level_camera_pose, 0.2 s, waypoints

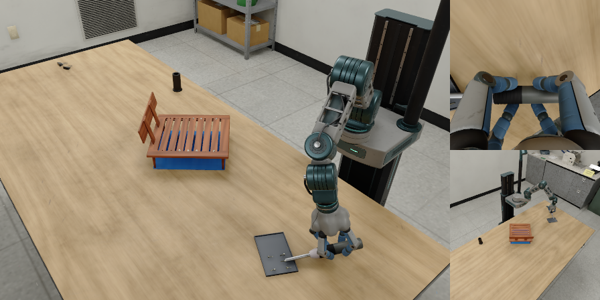R 319 936 761, 27 96 -9, 72 -27 -64, 42, tips 0 -31 156, 32 0 156, 0 30 156, -30 0 156. Base. Camera 1746, 0 61 79, 100 0 0
R580734440527596491572473436042t500500500i500500500m500500500r500500500 B500500500

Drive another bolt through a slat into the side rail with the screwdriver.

R578734440528596491571473435027t498527487i474488488m488472485r539490475
